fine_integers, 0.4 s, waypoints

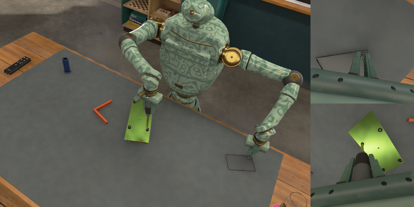R 546 9 1003, -2 1 -100, 0 -100 -1, 33. L 322 547 791, 0 1 -100, -14 99 1, 10. Base. Camera 1310 405 1930, -63 -30 -71, -51 85 9
54640,933,100265,-31342,60,268,3300,32198,54686,79066,-2186,31325,95,998,0,0,0

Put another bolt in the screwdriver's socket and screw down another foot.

53853,836,99402,-31340,60,266,2337,32185,54687,79074,-2188,31319,96,999,0,4,0
